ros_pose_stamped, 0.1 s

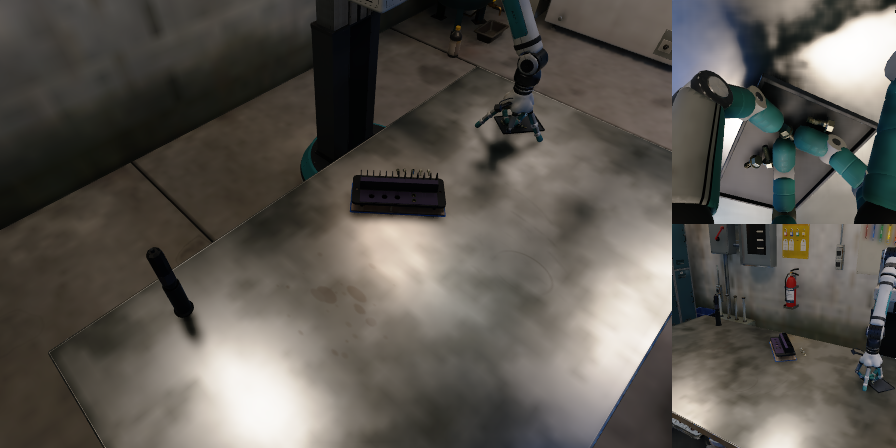R 671 7 2, 0 0 -100, -36 93 0, 15, tips 0 -15 130, 105 -33 136, 9 13 131, -9 13 131, -104 -33 137. Base. Camera 1110 -1314 973, -45 46 -76, 72 69 -1
pose: {position: {x: 0.6714, y: 0.0066, z: 0.0015}, orientation: {x: -0.185, y: 0.983, z: -0.002, w: 0.001}}
gripper: {position: 0.0149}
thumb: {thumb_x: 0.0000, thumb_y: -0.0148, thumb_z: 0.1301}
index: {index_x: 0.1045, index_y: -0.0334, index_z: 0.1363}
middle: {middle_x: 0.0093, middle_y: 0.0129, middle_z: 0.1307}
ring: {ring_x: -0.0091, ring_y: 0.0127, ring_z: 0.1306}
little: {little_x: -0.1041, little_y: -0.0334, little_z: 0.1370}
base: {forward: 0.0000, left: 0.0000, turn_left: 0.000}

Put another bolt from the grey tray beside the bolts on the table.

pose: {position: {x: 0.6703, y: 0.0069, z: -0.0013}, orientation: {x: -0.184, y: 0.983, z: 0.001, w: -0.004}}
gripper: {position: 0.0127}
thumb: {thumb_x: 0.0000, thumb_y: -0.0140, thumb_z: 0.1301}
index: {index_x: 0.0984, index_y: -0.0316, index_z: 0.1405}
middle: {middle_x: 0.0091, middle_y: 0.0128, middle_z: 0.1307}
ring: {ring_x: -0.0089, ring_y: 0.0126, ring_z: 0.1306}
little: {little_x: -0.1009, little_y: -0.0326, little_z: 0.1394}
base: {forward: 0.0000, left: 0.0002, turn_left: 0.000}
